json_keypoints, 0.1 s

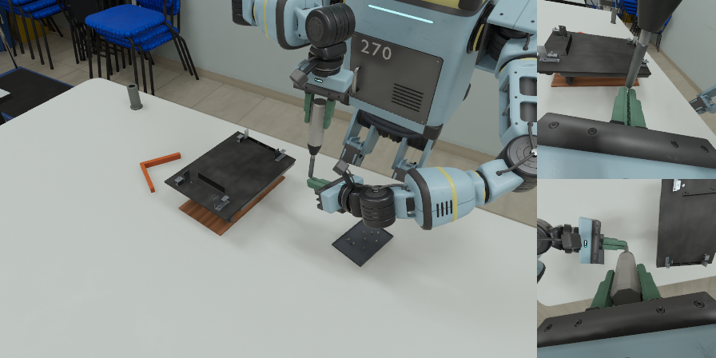R 461 1 346, 0 0 -100, 18 -98 0, 34. L 463 13 163, -23 -90 -38, -97 25 0, 2. Base. Camera 1107 371 826, -59 -46 -67, -63 77 3
{"right": {"points": [461.7, 1.1, 466.0, 456.4, 27.4, 346.0, 466.2, -25.7, 346.1]}, "left": {"points": [490.8, 120.7, 208.5, 452.3, 15.8, 163.4, 473.1, 10.4, 163.4]}, "base": [0.0, 0.0, 0.000]}

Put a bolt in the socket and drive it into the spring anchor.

{"right": {"points": [461.4, 1.0, 466.0, 459.3, 11.5, 346.0, 463.1, -9.2, 346.0]}, "left": {"points": [489.8, 119.8, 210.1, 451.9, 14.6, 165.4, 471.4, 9.5, 165.4]}, "base": [0.0, -0.1, 0.000]}
